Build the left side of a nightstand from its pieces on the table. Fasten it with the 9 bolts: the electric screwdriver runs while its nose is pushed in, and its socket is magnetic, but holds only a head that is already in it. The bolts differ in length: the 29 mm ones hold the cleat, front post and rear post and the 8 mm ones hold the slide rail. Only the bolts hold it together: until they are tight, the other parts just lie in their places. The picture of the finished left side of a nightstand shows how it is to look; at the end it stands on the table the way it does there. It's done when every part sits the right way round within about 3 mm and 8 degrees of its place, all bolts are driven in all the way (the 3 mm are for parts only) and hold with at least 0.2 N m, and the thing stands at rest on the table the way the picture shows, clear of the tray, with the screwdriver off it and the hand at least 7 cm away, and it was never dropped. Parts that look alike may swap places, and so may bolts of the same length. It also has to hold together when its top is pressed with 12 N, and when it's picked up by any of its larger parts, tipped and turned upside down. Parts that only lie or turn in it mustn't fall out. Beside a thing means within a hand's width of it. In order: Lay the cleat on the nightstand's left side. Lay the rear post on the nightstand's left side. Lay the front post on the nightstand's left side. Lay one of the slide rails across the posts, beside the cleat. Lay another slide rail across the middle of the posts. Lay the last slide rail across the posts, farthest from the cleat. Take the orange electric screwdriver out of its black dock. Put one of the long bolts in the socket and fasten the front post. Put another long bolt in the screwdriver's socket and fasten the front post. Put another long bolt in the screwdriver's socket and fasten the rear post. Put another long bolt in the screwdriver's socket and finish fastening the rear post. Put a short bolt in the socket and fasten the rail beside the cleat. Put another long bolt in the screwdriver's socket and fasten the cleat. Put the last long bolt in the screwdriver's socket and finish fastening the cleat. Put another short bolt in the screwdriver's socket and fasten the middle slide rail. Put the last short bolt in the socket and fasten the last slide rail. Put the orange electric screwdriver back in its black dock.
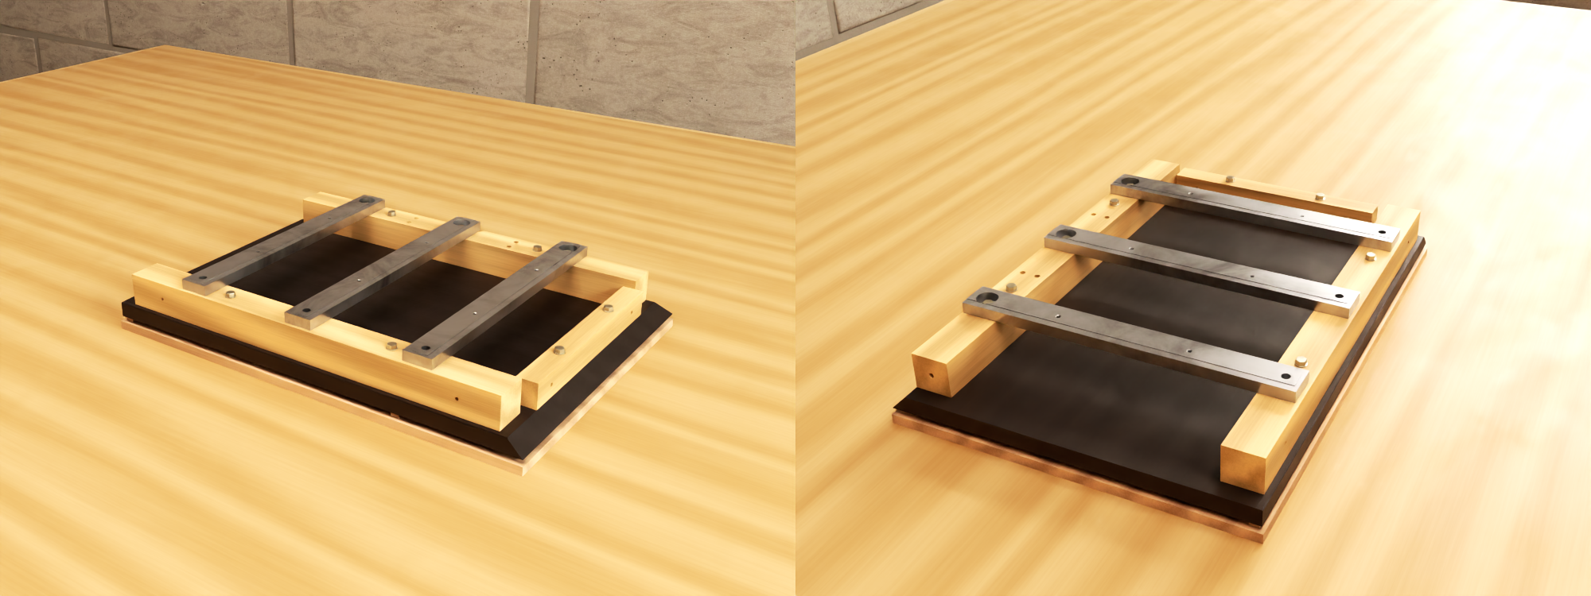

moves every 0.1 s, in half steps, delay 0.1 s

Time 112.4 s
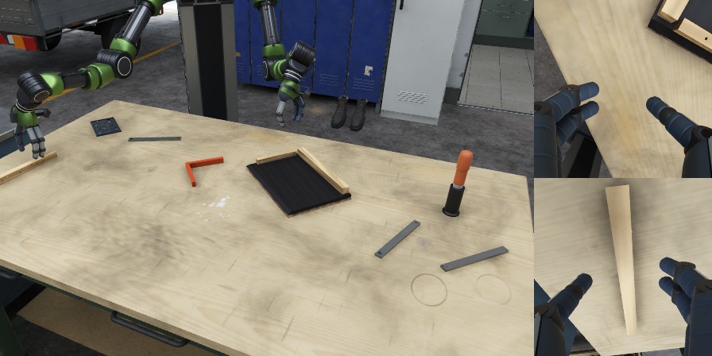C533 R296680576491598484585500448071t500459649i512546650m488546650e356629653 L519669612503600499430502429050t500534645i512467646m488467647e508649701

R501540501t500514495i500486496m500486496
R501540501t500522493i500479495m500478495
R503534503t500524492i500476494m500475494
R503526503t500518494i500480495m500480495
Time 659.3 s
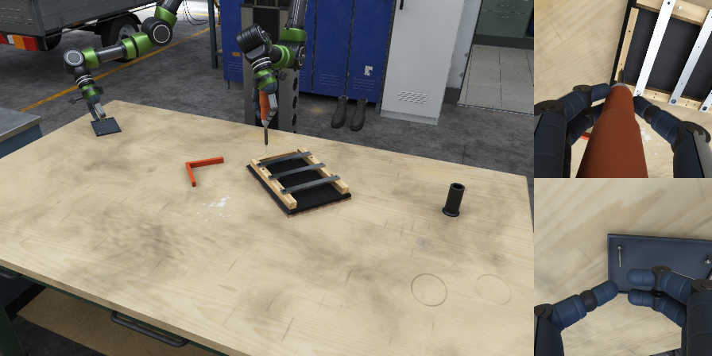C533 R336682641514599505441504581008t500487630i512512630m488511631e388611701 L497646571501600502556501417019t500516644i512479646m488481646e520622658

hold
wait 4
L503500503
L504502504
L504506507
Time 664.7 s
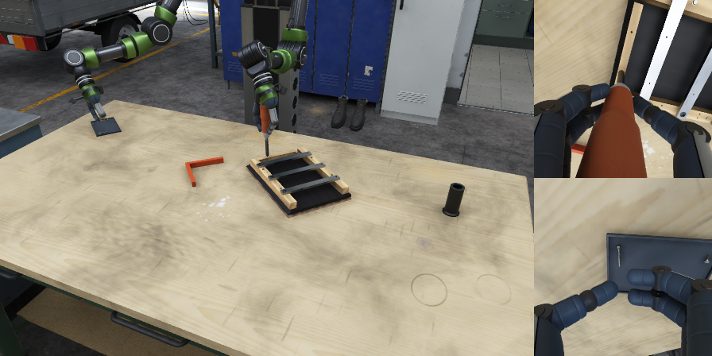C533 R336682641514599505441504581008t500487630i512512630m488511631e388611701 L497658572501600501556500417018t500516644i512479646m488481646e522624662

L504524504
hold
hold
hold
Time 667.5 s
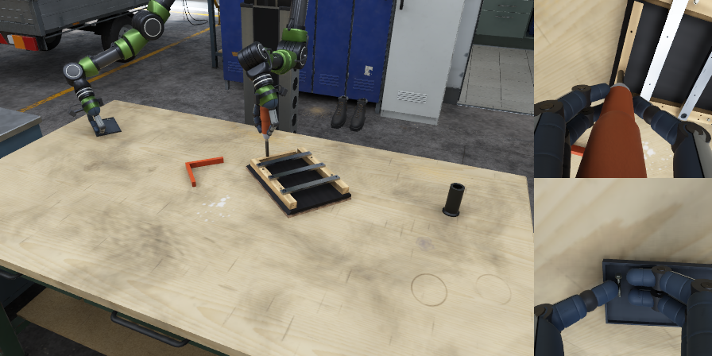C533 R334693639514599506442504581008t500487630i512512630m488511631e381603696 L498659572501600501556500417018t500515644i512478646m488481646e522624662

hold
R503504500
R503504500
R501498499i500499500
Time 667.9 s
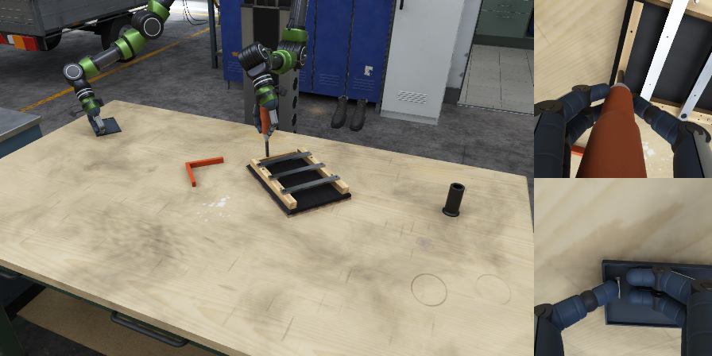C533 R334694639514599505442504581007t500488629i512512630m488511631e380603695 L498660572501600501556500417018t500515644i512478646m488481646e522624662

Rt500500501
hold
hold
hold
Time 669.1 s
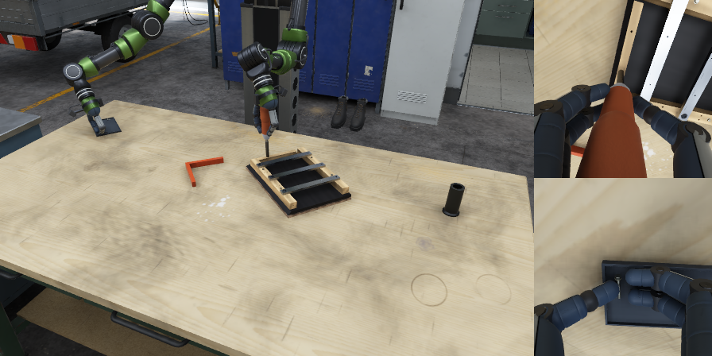C533 R334694639514599505442504581006t500488629i512511631m488511631e381603695 L497660572501600501556500417018t500515644i512478646m488481646e522624662

Rt500505500
R503502500t500505500i500495500m500495500
Rt500501500i500500501m500499500
Rt500502498i500499499m500498499
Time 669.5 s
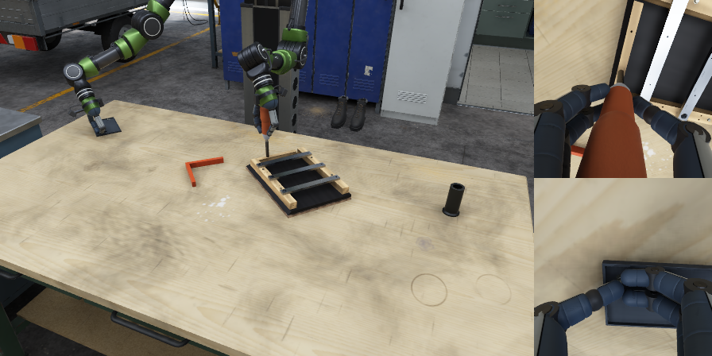C533 R334694639514599505442504581000t500492629i512506630m488506631e381603695 L498660572501600501556500417018t500515644i512478646m488481646e522624662

Rt500502498i500498499
Rt500503498m500498499
hold
Rt500502499i500498499m500498499
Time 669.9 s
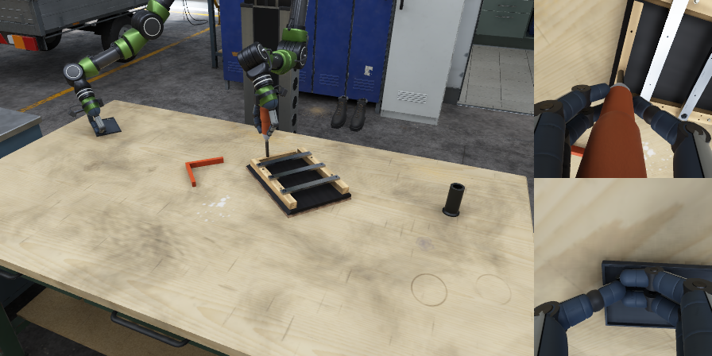C533 R334694639514599505442504581000t500494628i512506630m488505630e381603695 L498660572501600501556500417018t500515644i512478646m488481646e522624662

Rt500502499i500498499
Rt500503499i500497499m500498499
Rm500498499
hold
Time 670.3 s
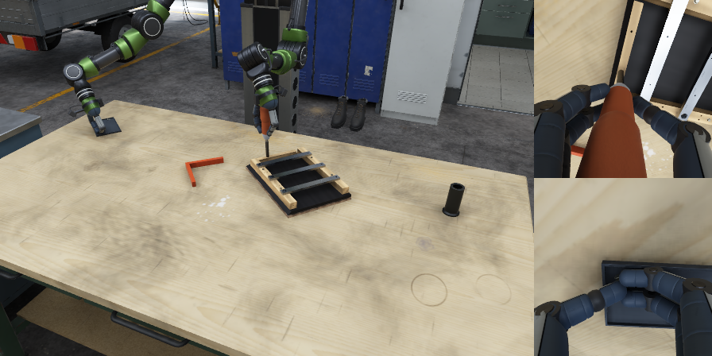C533 R334694639514599506442504581000t500495628i512505629m488504629e381603695 L497660572501600501556500417018t500515644i512478646m488481646e522624662

Ri500497499m500497499
Rt500503499 L504522504
R501496499 L504514504
R501494499 L503506503
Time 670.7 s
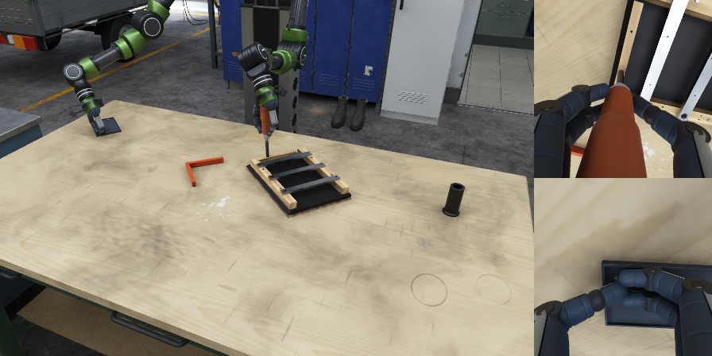C533 R334694639514599506442504581000t500495628i512505630m488504630e381603695 L498660572501600501556500417019t500516644i512478646m488481646e522624662

R503488500i500497499 L501498504
R503482500t500503498 L503490506
R504476504i500496498 L503482506
R506470506m500497498 L503478506
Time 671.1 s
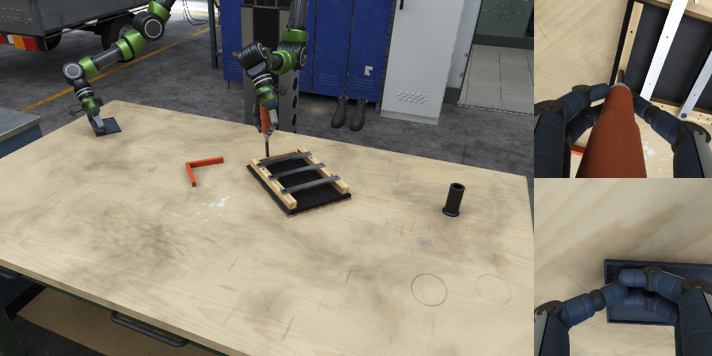C533 R334692639514599506442504581000t500496628i512504630m488504630e382605697 L498658572501600501556501417019t500516644i512478646m488481646e522624662

R513464510 L503468503
R517460511t500501500i500499499m500498499 L503458503
R520460514 L501452501
R518462513 L501452501
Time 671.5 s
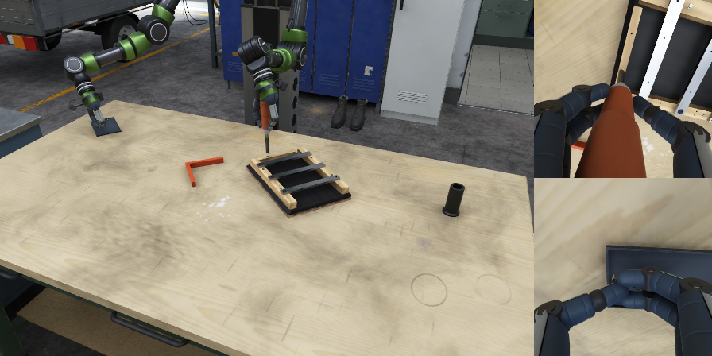C533 R336686640514599506442504581000t500496627i512503630m488504630e387610700 L498653573501600501556501417019t500516644i512478646m488481646e522624661

R517468511 L501454501
R514474511 L501462501
L501474501
hold
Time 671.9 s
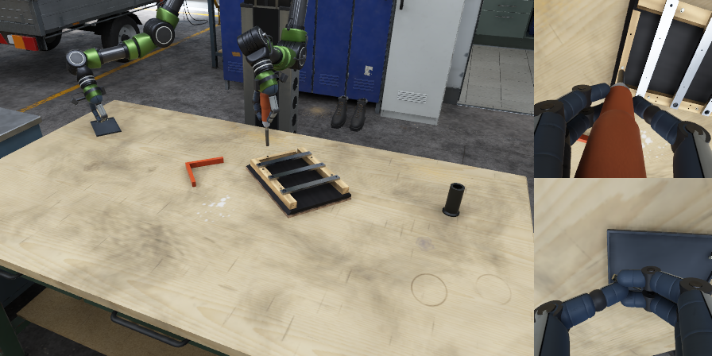C533 R338682642514599506442504581000t500496628i512504630m488504630e390613702 L498647573501600501556501417019t500516644i512478646m488481646e521623660

R503496503
hold
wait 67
L503498500
L504498493
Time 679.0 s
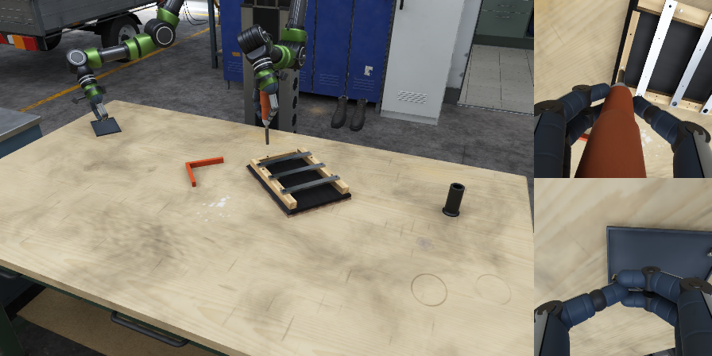C533 R338682642514599506442504581000t500496628i512504630m488504630e390613702 L498647573501600502556501417019t500516644i512478646m488481646e521623659

L507498482500502500500
L511498463500504500500
L520498446499506501500
L524498428499508501500
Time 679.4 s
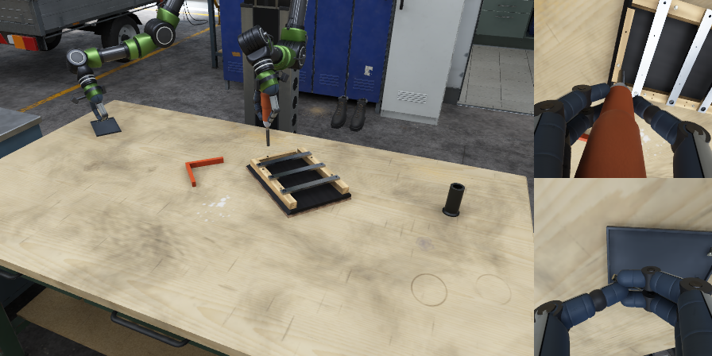C533 R338682642514599506442504581000t500496628i512504630m488504630e390613702 L499647568501600502555501416019t500516644i512478646m488481646e521622656

L527498419499510501500
L527496411499512501500
L526496408499512501500
L526496408497512500500
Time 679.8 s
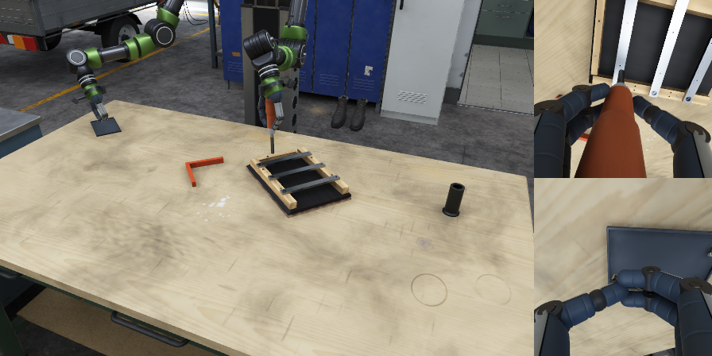C533 R338682642514599506442504581000t500496628i512504630m488504630e390613702 L503647554500600502550501413019t500516644i512478646m488481646e520617647

L525498409497510500500
L527500414497510500500
L524504419499510501500
L520512435499508501500
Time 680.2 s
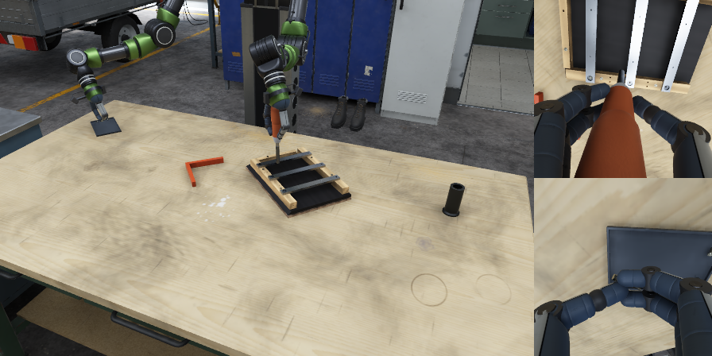C533 R338682642514599506442504581000t500496628i512504630m488504630e390613703 L507648539501600501544501410019t500516644i512478646m488481646e521611636

L515520453499506501500i500519493
L510528473
L506530489
L503530497
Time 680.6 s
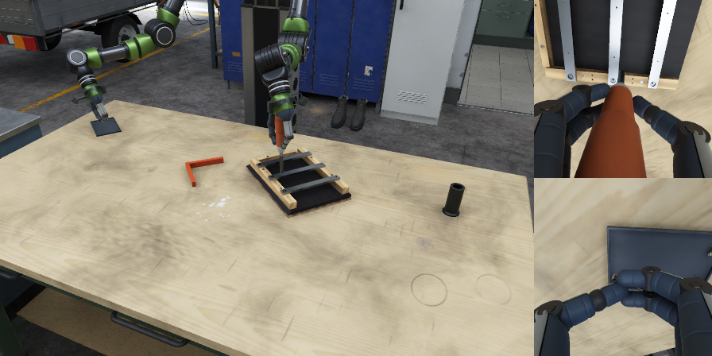C533 R339682642514599506442504581000t500496628i512504630m488504630e390613703 L508652533500600501542501409019t500516644i512478646m488481646e521608632

L501524501
L501518501
L501510501
L501506501
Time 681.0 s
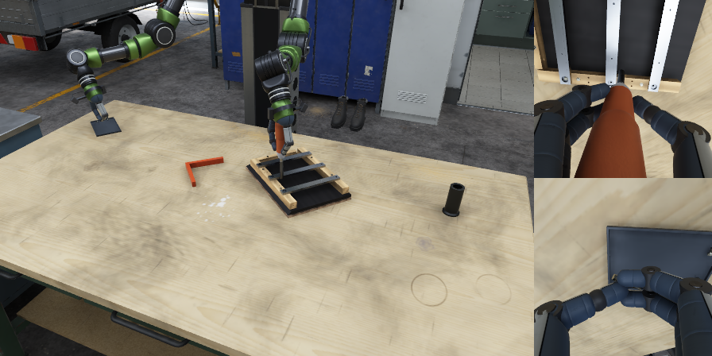C533 R338682642514599506442504581000t500496628i512504630m488504630e390613703 L508656533500600501542501409019t500516644i512478646m488481646e521609632

hold
hold
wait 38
L500496506
L499498507
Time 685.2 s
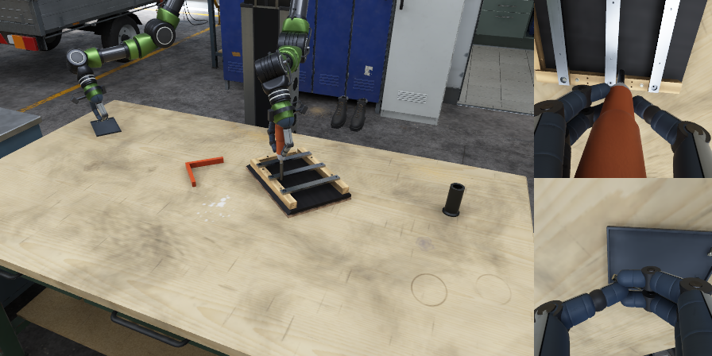C533 R338682642514599506442504581000t500496628i512504630m488504630e390613703 L508656533500600501542501409019t500516644i512478646m488481646e521609633

hold
L499498507
hold
L500496506
